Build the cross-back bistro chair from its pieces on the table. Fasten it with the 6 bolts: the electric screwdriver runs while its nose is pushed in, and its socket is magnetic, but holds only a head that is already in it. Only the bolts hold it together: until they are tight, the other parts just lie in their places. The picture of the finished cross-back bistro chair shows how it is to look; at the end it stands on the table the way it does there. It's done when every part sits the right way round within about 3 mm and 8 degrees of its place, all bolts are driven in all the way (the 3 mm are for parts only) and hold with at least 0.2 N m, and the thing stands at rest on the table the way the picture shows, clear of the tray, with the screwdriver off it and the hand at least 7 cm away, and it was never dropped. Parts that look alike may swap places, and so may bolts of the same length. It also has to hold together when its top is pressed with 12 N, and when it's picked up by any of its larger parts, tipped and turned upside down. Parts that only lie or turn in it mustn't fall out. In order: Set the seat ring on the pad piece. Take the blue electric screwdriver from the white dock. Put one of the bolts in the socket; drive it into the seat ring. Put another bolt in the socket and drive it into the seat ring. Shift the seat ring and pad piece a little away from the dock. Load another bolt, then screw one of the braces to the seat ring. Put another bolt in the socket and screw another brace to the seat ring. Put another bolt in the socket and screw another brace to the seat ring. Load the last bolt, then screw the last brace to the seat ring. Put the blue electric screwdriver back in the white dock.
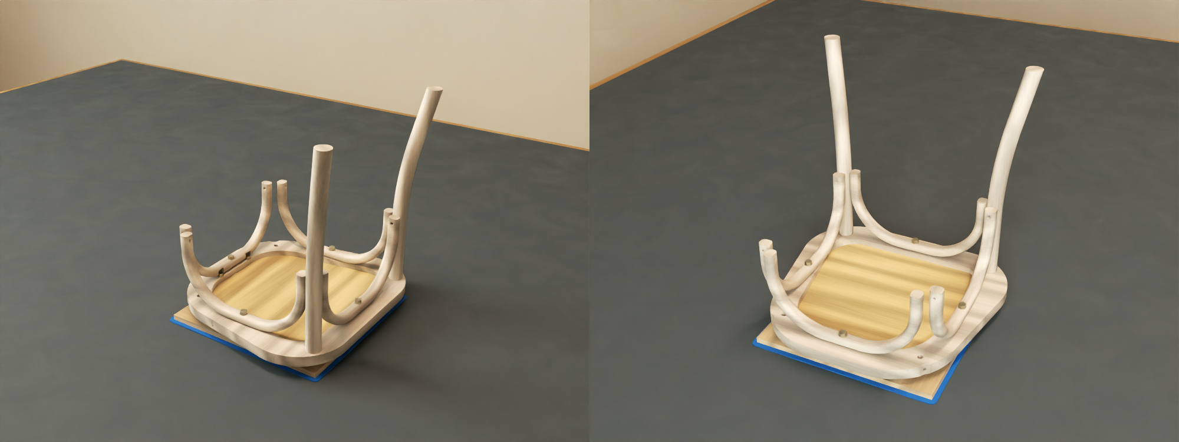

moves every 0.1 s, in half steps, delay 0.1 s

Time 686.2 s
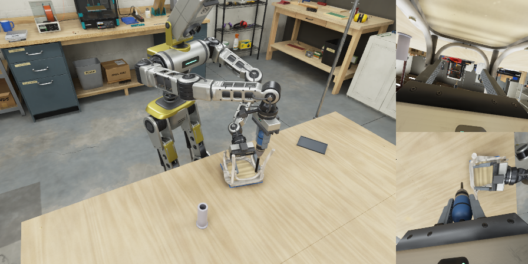C537 R563654440502600500469501595035e495608465 L560706455521541411597500523092e573641556

L499502503
L499502503
L499502498
L501502497
hold
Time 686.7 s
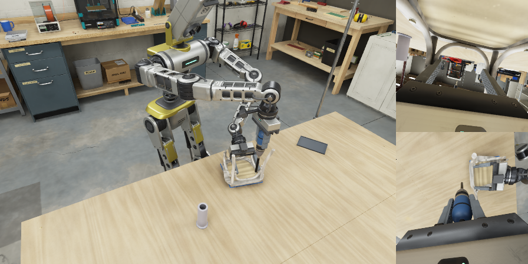C537 R563654440502600500469501595035e495608465 L560706455521541411597500523092e573641556

L503500501
hold
hold
hold
hold
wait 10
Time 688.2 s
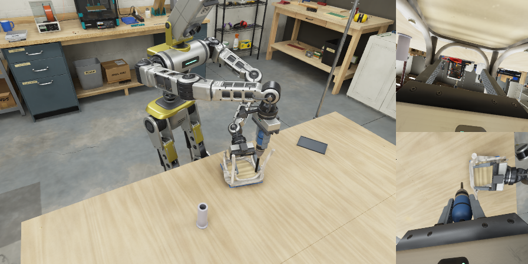C537 R563654440502600500469501595035e495608465 L560706455521541411597500523092e573641557

hold
hold
hold
hold
hold
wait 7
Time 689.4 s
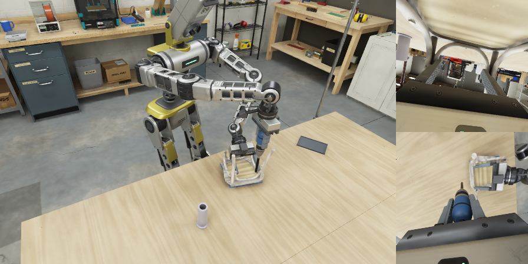C537 R563654440502600500469501595035e495608465 L560706455521541411597500523092e573641557

hold
hold
hold
hold
hold
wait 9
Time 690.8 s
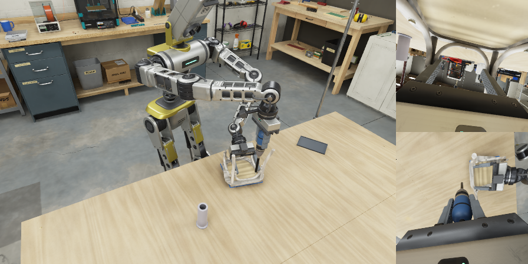C537 R563654440502600500469501595035e495608465 L560706455521541411597500523092e573641557

hold
hold
hold
hold
hold
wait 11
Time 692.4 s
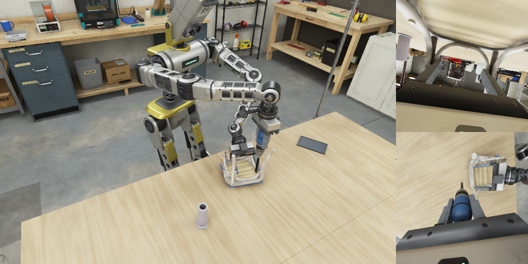C537 R563654440502600500469501595035e495608465 L560706455521541411597500523092e573641557

hold
hold
hold
hold
hold
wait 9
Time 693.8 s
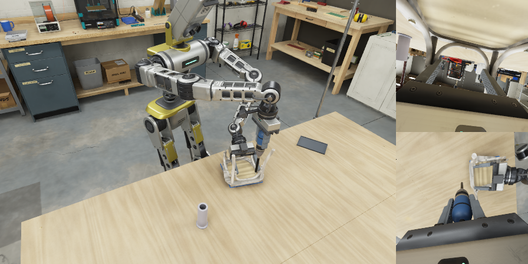C537 R563654440502600500469501595035e495608465 L560706455521541411597500523092e573641557

hold
hold
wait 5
R499500503
R498508511
R493522522
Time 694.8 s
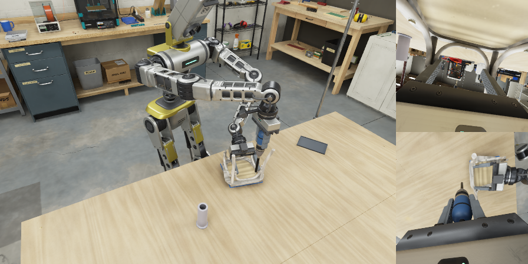C537 R563654440502600500469501595035e495608465 L560706455521541411597500523092e573641557

R487544541
R482562556
R483570557
R486566548
R493546526
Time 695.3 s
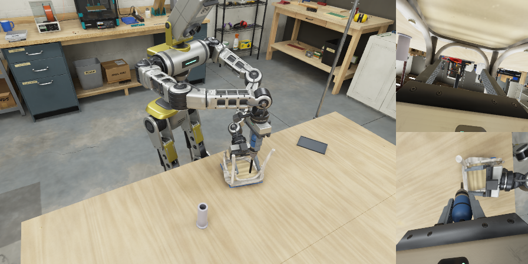C537 R559667451502600500469501595035e486615458 L560706455521541411597500523092e573641557

R499524509
R501508502
hold
hold
hold
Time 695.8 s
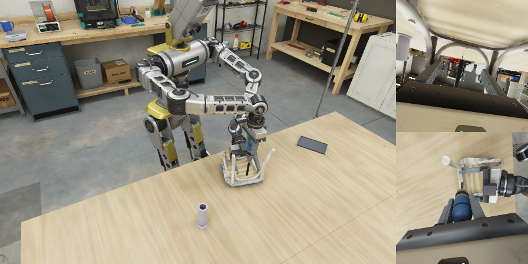C537 R559674455502600500469501595035e485619457 L560706455521541411597500523092e573641557

hold
hold
hold
hold
hold
hold
R500498500
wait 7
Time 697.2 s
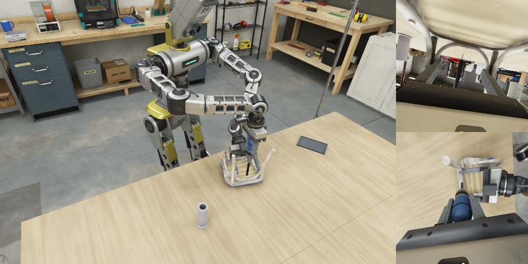C537 R559674455502600500469501595035e485619457 L560706455521541411597500523092e573641557

R503504503
R506510504
R506512504
R503508501
hold
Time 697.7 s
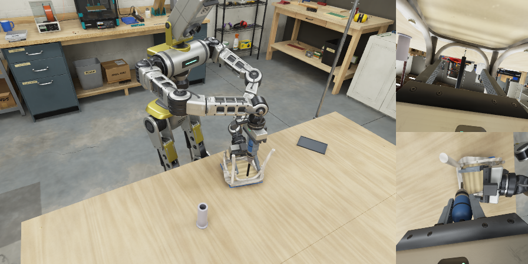C537 R559677455502600500468501595035e486620457 L560706455521541411597500523092e573641557

R500500500
hold
hold
hold
hold
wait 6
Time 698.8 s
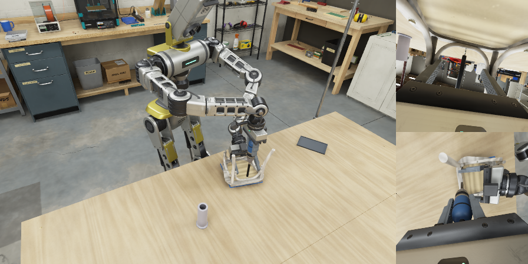C537 R559677455502600500469501595035e486620457 L560706455521541411597500523092e573641557

hold
R499500498
R502502499
hold
R501500502
R496498501
hold
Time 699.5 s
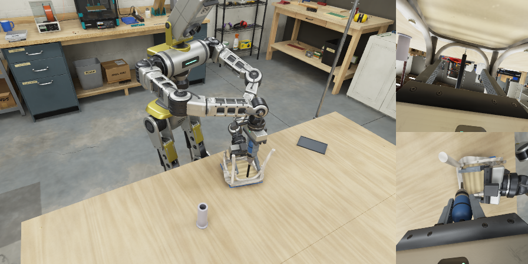C537 R559678455502600500468501595035e486621457 L560706455521541411597500523092e573641557

R502500499
hold
R500498504
R499496503
R499496496
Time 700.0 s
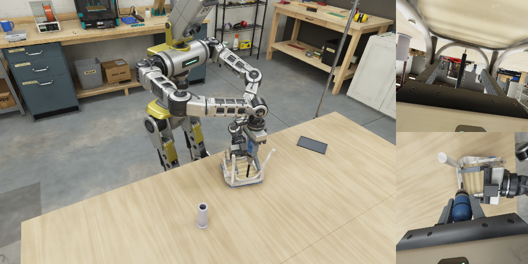C537 R559678456502600500468501595035e486621457 L560706455521541411597500523092e573641557

R500498496
R504498499
R503498503
R498498505e497492497
R495500504
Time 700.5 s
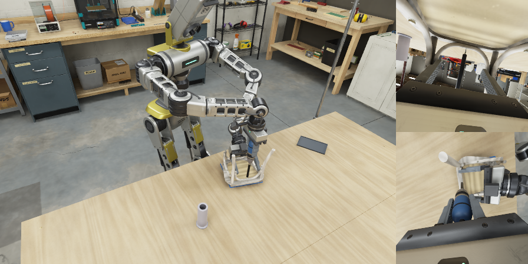C537 R560678455502600500469501595035e486621458 L560706455521541411597500523092e573641557

R497500499
R501500497
hold
hold
hold
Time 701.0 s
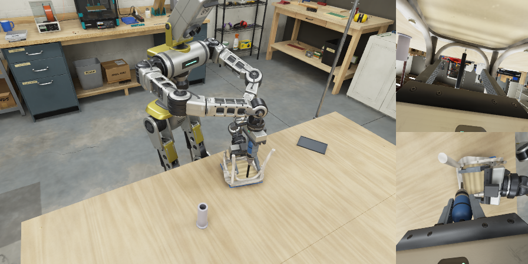C537 R559678455502600500468501595035e486620457 L560706455521541411597500523092e574642557

hold
hold
hold
R500500500
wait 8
R500500500
R500502500
R500506500
R501506502
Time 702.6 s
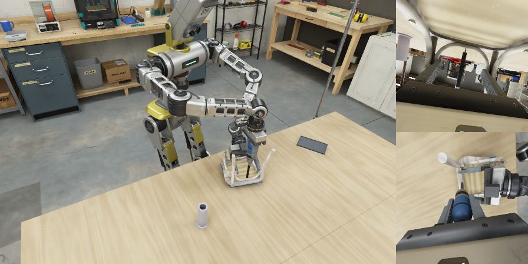C537 R559679455502600500468501595035e486621457 L560706455521541411597500523092e574642557

R501506502
R501510502
R500514500
R499516498
R499516498
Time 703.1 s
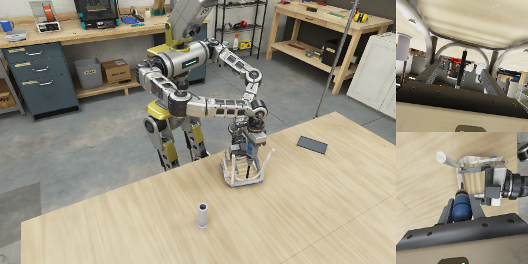C537 R559680455502600500469501595035e486621457 L560706455521541411597500523092e574642557

hold
R500512500
hold
hold
R499512498
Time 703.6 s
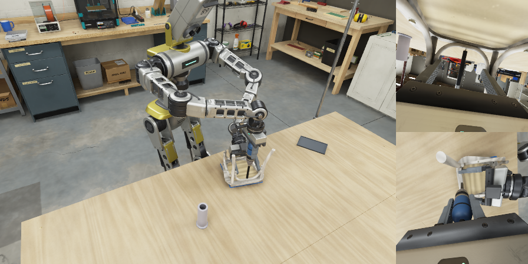C537 R559681455502600500468501595035e486622457 L560706455521541411597500523092e574642557

hold
hold
R500512500
hold
R499512498
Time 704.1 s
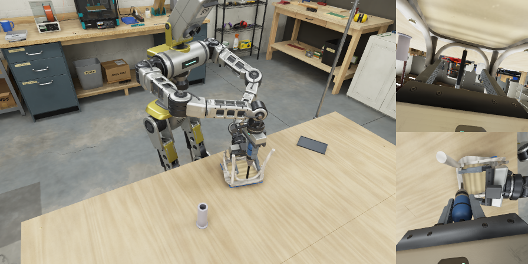C537 R559681455502600500468500595035e486622457 L560706455521541411597500523092e574642557

R497512499
hold
R500512500
R500512500
hold
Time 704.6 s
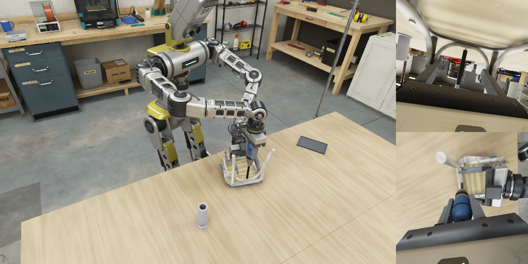C537 R559681455502600500468501595035e486622457 L560706455521541411597500523092e574642557

hold
R497512499
hold
hold
R500514500
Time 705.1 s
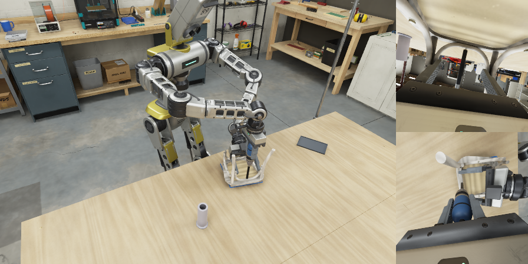C537 R559681455502600500468501595035e486622457 L560706455521541411597500523092e574642557

hold
hold
hold
hold
hold
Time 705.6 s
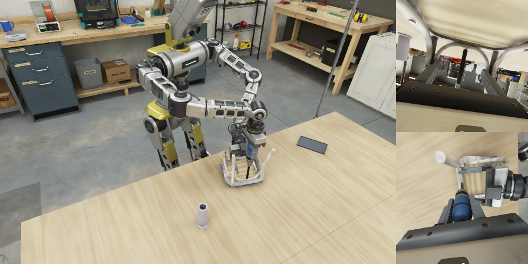C537 R559681455502600500468501595035e486622457 L560706455521541411597500523092e574642557

R499512498
hold
hold
R498512501
R500514500
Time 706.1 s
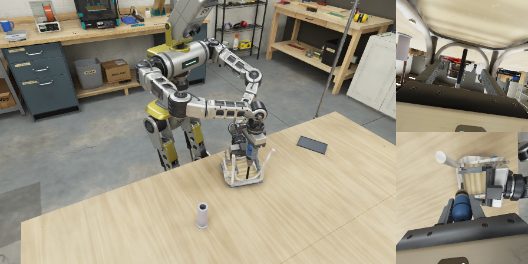C537 R559681455502600500468500595035e486622457 L560706455521541411597500523092e574642557

hold
hold
hold
hold
hold
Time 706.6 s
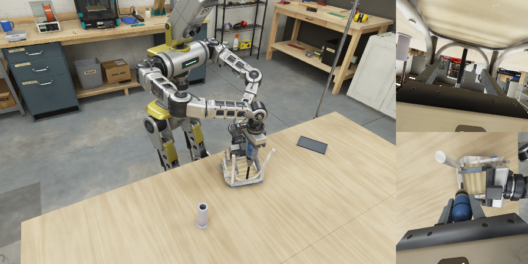C537 R559682455502600500468501595035e486622458 L560706455521541411597500523092e574642557

hold
hold
R499512498
hold
R499512498
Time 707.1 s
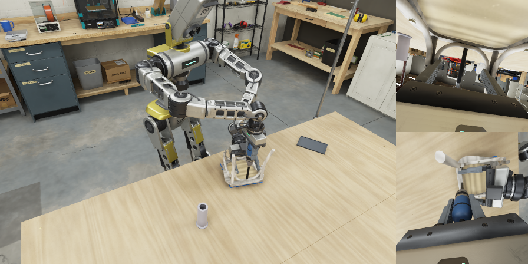C537 R559682455502600500468500595035e486622458 L560706455521541411597500523092e574642557

hold
R499514498
hold
hold
R498514501
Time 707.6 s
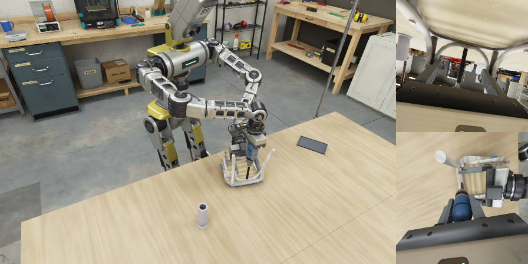C537 R559682455502600501468500595035e486623458 L560706455521541411597500523092e574642557

hold
hold
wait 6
R500512500
R499506498
R499498498
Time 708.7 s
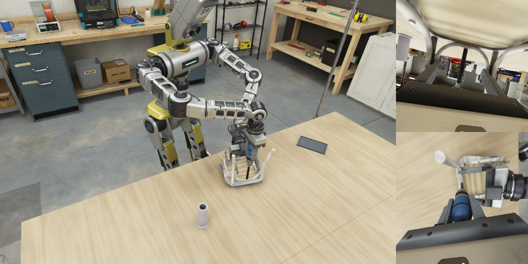C537 R559682455502600500468501595035e486623457 L560706455521541411597499523092e574642556

R499494498
R499494498
R500490500
R500482500 L501500502500498500490
R500462500 L501500502500498500490
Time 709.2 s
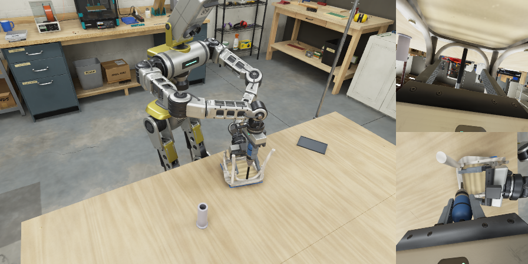C537 R559681455502600500468500595035e486622457 L560706455521541411597499523091e574641556

R501448502
R499432503e497462499
R499422503
R500426500 L495496508
R499444498 L492492520500500500503
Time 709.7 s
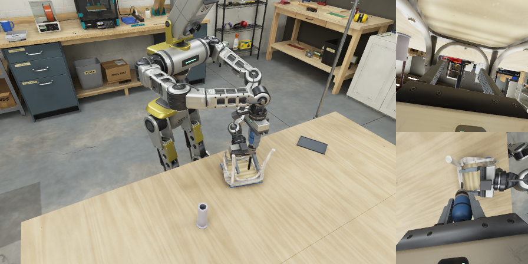C537 R559664455502600500469501595035e486614457 L560706455522541412597499524082e573641556

R499466498 L493482532
L490478542
R499498503 L492484537500500500495
L496490525
R500498500 L498496511
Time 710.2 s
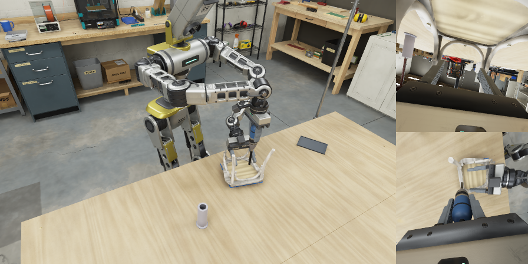C537 R559658455502600500469501595035e486611458 L558702464522541412597499524080e578638561

hold
L498500501
hold
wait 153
R500494500 L499498503
R497484499 L497490510
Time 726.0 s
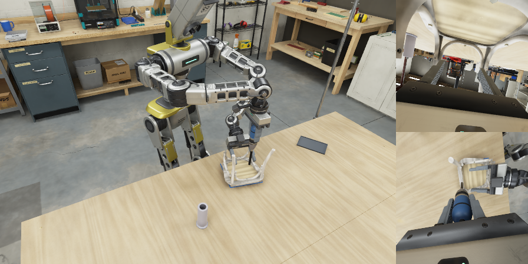C537 R559658455502600500469501595035e486611458 L558702465522541412597499524080e579637562

R491474493 L499478522
R470474471499502498500 L507460538
R447480449499506498500 L519444551
R434486437500510500500 L529438555
R435490434501514502500 L539436554
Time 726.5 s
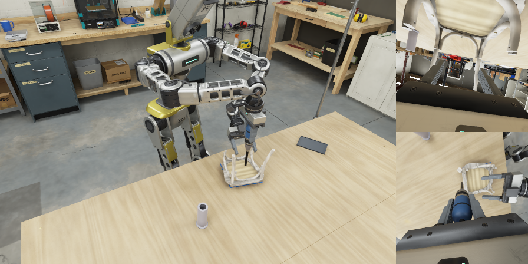C537 R551653447503600500471501596035e480609454 L560692474522541412597499524080e584631568

R438496431501516502500 L544436550
R437498427501518502500e449496483 L542440544
R432498425500518500500 L531456531
R431496427498518501500 L518474521
R425500429499518503500 L508490510
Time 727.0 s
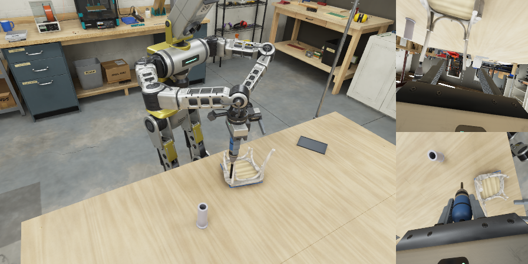C537 R534652428502600500487501599035e466609448 L569678486522541412597499523080e592618585

R423500430501518502500
R428500431500516500500
R433502433500514500500e464496496
R438508435498510501500
R447512443498506501500
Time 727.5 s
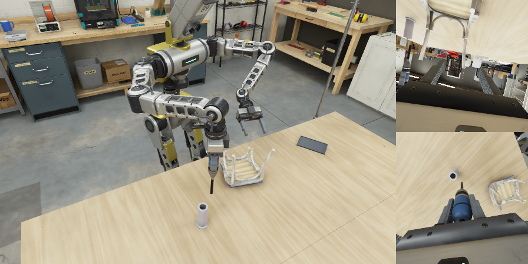C537 R514653409501600500502500600035e454610446 L570677486522541412597499523080e592617586

R467514463
R486514484
hold
hold
hold
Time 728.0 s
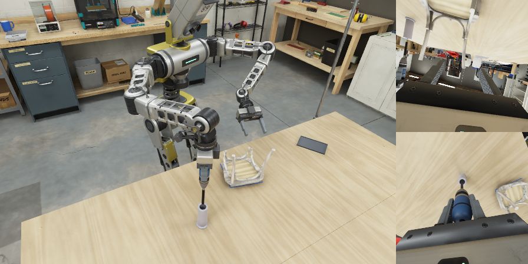C537 R508657402500600499503501600035e451612445 L570677486522541412597499524080e592617586

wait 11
R500500500
R500508500
R500518500
R498534501
R499546503
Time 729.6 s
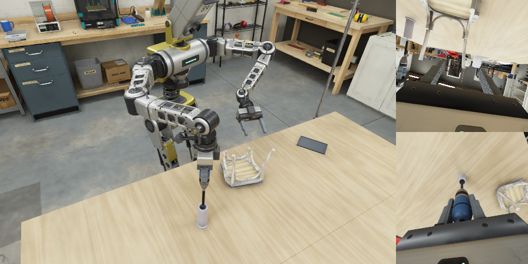C537 R509659402501600499503501600035e451613445 L570677486522541412597499524080e592617586

R498552501
R497554499
R497556499
R499556498
R499554498e503516501
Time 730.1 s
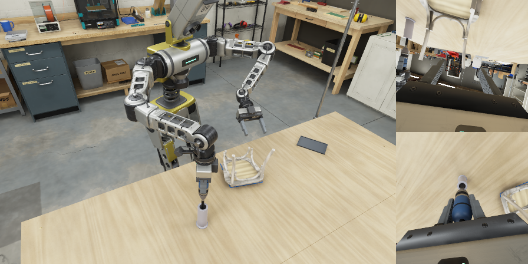C537 R508674402500600499503501600035e450619445 L570677486522541412597499524080e592617586

R499550498
R498540501
R498530501
R501516502
R500506500
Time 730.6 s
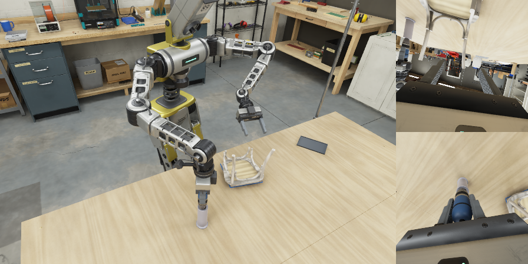C537 R508686401501600499503501600035e450623445 L570677486522541412597499524080e592617586

R500502500500500500500
hold
hold
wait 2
R497500499500500500535
hold
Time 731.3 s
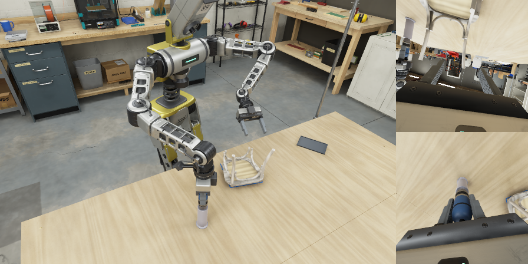C537 R508687402501600499503501600035e451624445 L570677486522541412597499524080e592616586

R500500500
hold
R501496502
R499486503
R499468503
